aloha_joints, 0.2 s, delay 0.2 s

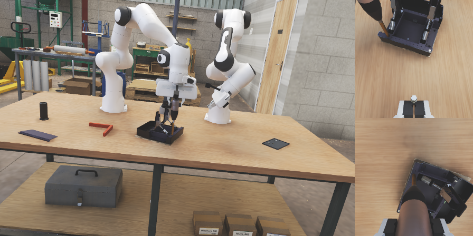R joints 44 21 -3 109 1 50 42, 533 54 210, 1 0 -100, -2 -100 0, 37. L joints -7 -8 13 153 60 50 49, 451 238 195, -1 -64 -77, -100 2 0, 2. Camera 1781 46 527, -95 2 -30, -1 99 10
[-0.131, -0.138, 0.228, 2.663, 1.038, 0.877, 0.847, 0.02, 0.769, 0.371, -0.053, 1.894, 0.017, 0.870, 0.727, 0.46]

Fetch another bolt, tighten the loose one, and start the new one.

[-0.131, -0.139, 0.228, 2.664, 1.038, 0.877, 0.848, 0.00, 0.749, 0.308, -0.033, 1.924, 0.069, 0.869, 0.692, 0.34]
